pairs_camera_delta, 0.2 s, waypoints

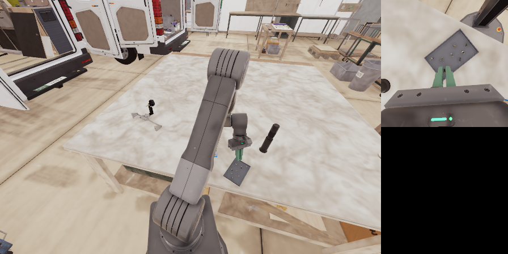R 271 173 809, 11 92 38, -95 20 -22, 6. Base. Camera 735, 0 -73 -68

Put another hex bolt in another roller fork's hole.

position x=-17 y=-29 z=+19 rotation rx=+14.6 ry=-15.7 rz=-5.0 grip=+1 | base forward=+0 left=+0 turn_left=+0.0
